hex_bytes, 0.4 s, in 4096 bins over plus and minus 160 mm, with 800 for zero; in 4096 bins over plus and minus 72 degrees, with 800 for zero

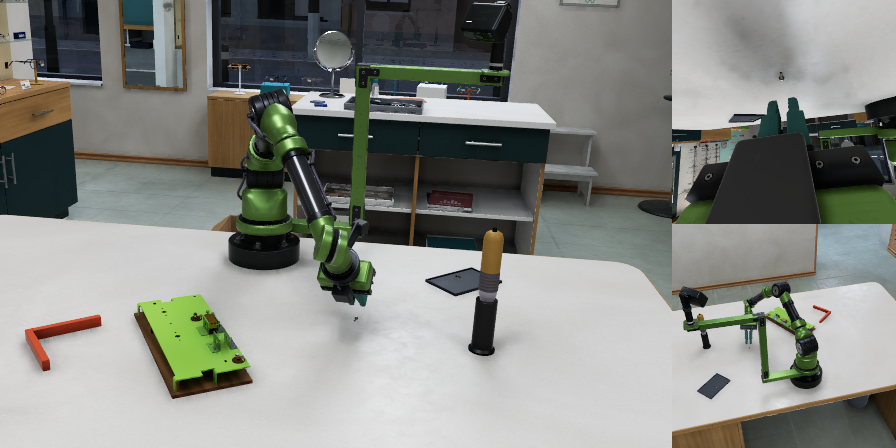R 64 563 1289, 26 71 65, -95 6 31, 12. Camera 612, 1 31 95, 100 -4 0

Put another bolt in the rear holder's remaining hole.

7D57F97E27789A5558B5E
